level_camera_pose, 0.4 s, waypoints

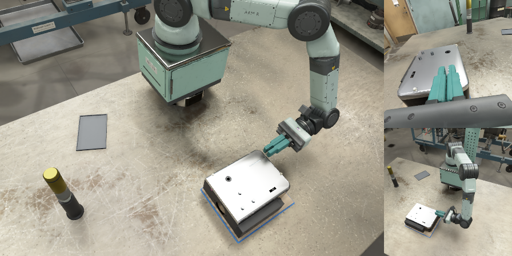R 291 717 470, -82 18 -54, -55 0 84, 6. Camera 829, 6 80 60, 100 -8 0
R573679367418518446445500584006

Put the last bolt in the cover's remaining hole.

R573680367418518446445500584000
